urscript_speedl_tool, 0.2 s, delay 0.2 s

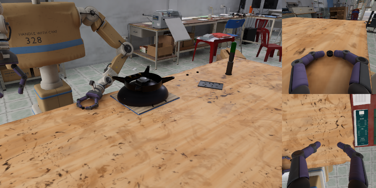R -471 322 690, 15 94 -30, -90 0 -45, 46, tips 0 -31 146, 0 31 147. L -302 537 948, -38 25 -89, -92 0 39, 22, tips 0 20 130, 0 -19 130. Base. Camera 542, 0 43 90, 100 0 0

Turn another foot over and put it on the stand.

speedl(in_tool([0.000, 0.000, 0.000, 0.00, 0.00, 0.00]), a=5) # right
rq_move(162) # right
set_thumb([0.000, 0.000, 0.000]) # right
set_index([0.000, 0.000, 0.000]) # right
speedl(in_tool([0.006, 0.009, 0.002, 0.00, 0.00, 0.00]), a=5) # left
rq_move(227) # left
set_thumb([0.000, -0.027, 0.002]) # left
set_index([0.000, 0.025, 0.003]) # left
set_base([0.000, 0.000, 0.00])
